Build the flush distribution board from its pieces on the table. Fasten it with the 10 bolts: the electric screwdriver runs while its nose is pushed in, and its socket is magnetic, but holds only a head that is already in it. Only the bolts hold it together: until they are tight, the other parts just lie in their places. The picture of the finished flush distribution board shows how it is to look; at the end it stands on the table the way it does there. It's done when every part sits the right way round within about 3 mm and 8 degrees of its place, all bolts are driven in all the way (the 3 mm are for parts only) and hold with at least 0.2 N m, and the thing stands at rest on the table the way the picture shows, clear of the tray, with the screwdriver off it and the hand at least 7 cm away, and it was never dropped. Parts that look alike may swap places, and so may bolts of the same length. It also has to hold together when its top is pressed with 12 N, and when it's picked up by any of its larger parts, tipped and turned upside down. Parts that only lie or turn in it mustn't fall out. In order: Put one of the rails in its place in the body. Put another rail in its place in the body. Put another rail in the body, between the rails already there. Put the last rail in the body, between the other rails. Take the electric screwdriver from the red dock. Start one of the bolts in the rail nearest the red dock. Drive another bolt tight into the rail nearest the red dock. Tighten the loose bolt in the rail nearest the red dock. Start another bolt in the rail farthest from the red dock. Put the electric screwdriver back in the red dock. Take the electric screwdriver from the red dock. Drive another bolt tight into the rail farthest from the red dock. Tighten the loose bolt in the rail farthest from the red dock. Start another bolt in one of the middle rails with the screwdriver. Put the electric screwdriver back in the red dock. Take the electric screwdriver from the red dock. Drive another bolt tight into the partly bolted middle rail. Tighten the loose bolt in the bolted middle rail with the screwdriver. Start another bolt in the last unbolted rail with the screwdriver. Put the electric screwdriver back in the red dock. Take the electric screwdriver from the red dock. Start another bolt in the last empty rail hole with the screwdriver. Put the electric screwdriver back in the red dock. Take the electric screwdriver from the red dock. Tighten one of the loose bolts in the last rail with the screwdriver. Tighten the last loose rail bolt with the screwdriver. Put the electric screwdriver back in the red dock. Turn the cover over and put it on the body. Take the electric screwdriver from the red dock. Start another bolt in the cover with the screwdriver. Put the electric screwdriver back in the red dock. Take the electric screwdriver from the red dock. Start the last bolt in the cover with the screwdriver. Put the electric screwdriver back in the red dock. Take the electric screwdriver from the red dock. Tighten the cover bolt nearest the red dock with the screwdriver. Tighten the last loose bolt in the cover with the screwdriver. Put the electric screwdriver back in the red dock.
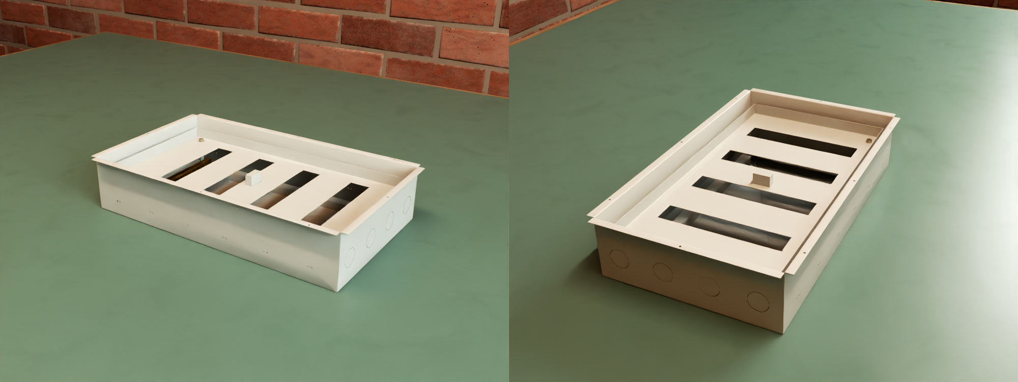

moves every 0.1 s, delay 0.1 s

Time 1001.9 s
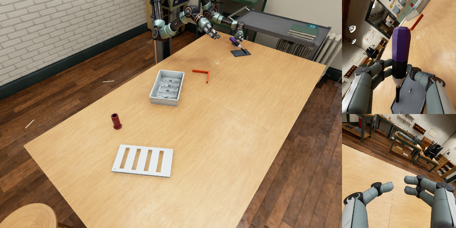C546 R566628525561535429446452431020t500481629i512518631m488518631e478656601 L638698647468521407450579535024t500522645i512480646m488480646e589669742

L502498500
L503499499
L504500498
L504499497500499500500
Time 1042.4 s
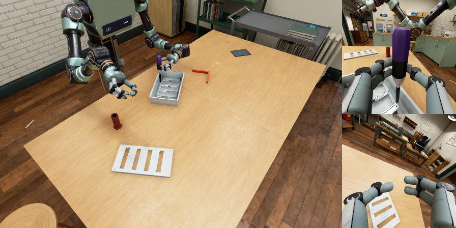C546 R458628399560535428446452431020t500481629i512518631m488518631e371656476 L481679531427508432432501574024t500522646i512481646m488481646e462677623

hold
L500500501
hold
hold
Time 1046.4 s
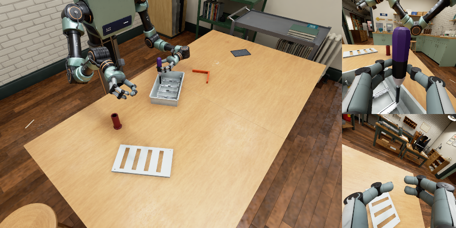C546 R458628399560535428446452431020t500481629i512518631m488518631e371656476 L481682531427509433432501574024t500522646i512481646m488481646e462677622

L500502501
L500502501
L499502501
L499501501t500476490
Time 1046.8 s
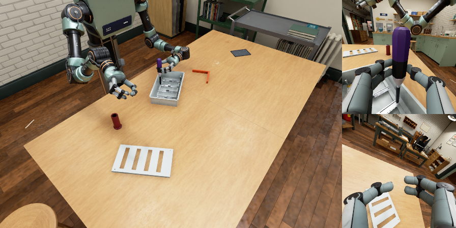C546 R458628399560535428446452431020t500481629i512518631m488518631e371656476 L481683531427509433432501574024t500522646i512481646m488481646e462677622

hold
hold
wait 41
L500499500
L500500500t500476489
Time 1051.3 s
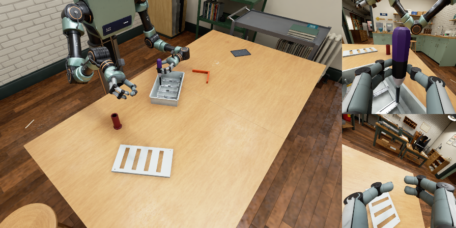C546 R458628399560535428446452431020t500481629i512518631m488518631e371656476 L481684531427509433432501574024t500522646i512481646m488480646e462677622

L499501501
L499501501
hold
Lt500477490
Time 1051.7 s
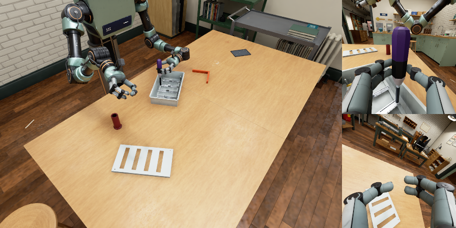C546 R458628399560535428446452431020t500481629i512518631m488518631e371656476 L481684530427509433432501574024t500521645i512480646m488480646e462677621

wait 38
L500498501
hold
L499497501
hold
L499497501
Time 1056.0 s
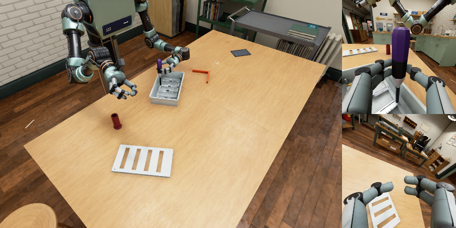C546 R458628399560535428446452431020t500481629i512518631m488518631e371656476 L481684530427509433432501574024t500521645i512480646m488480646e462677621

hold
hold
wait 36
L500500501
hold
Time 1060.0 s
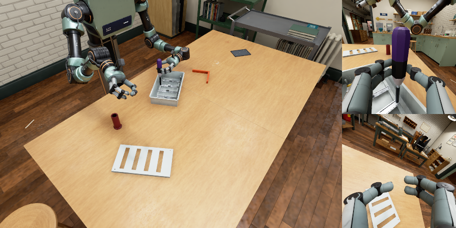C546 R458628399560535428446452431020t500481629i512518631m488518631e371656476 L481684530427509433432501574024t500521645i512480646m488480646e462677621

L499501501
L499501501
hold
hold
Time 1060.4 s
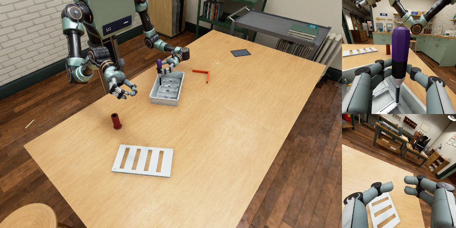C546 R458628399560535428446452431020t500481629i512518631m488518631e371656476 L481684530427509433432501574024t500521645i512480646m488480646e462677621

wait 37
L499501502
L499502502
L500503501
L500504501
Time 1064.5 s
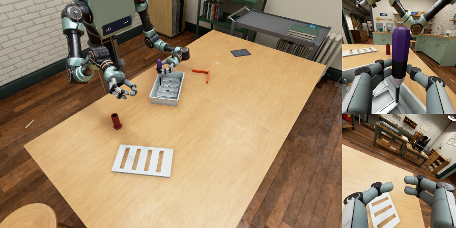C546 R458628399560535428446452431020t500481629i512518631m488518631e371656476 L481684531427509432432502574024t500521645i512480646m488480646e462677621

L500504502
L500504502i500519493
hold
hold
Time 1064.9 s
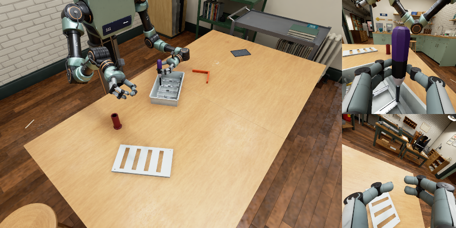C546 R458628399560535428446452431020t500481629i512518631m488518631e371656476 L481685531427508432432502574024t500521645i512480646m488480646e462677621

hold
hold
hold
hold
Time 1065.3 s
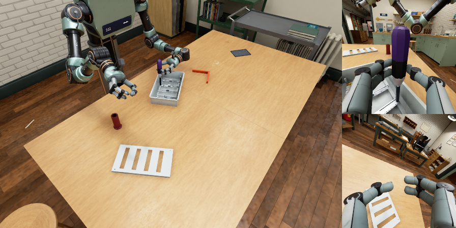C546 R458628399560535428446452431020t500481629i512518631m488518631e371656476 L481685531427508432432502574024t500521645i512480646m488480646e462677621

hold
hold
L500503501
hold
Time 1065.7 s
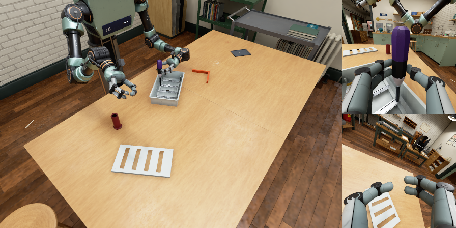C546 R458628399560535428446452431020t500481629i512518631m488518631e371656476 L481685531427508432432502574024t500521645i512480646m488480646e462677621

hold
hold
hold
hold
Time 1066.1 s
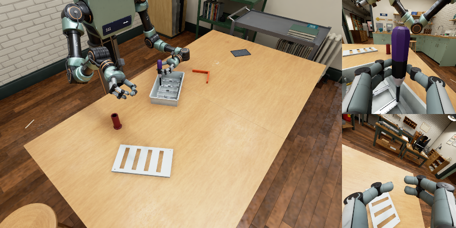C546 R458628399560535428446452431020t500481629i512518631m488518631e371656476 L481685531427508432432501574024t500521645i512480646m488480646e462677621

L499503501
hold
hold
hold
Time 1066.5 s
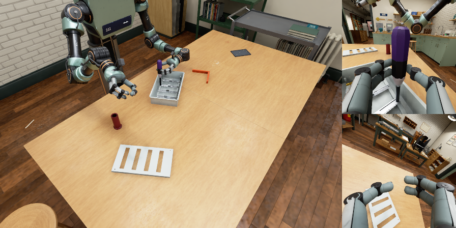C546 R458628399560535428446452431020t500481629i512518631m488518631e371656476 L481686530427508432432502574024t500521645i512480646m488480646e462677621

hold
hold
hold
L500503502
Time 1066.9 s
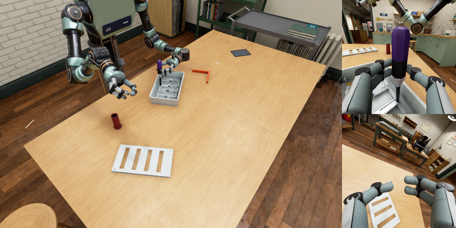C546 R458628399560535428446452431020t500481629i512518631m488518631e371656476 L481686530427508432432501574024t500521645i512480646m488480646e462677621

hold
hold
hold
hold
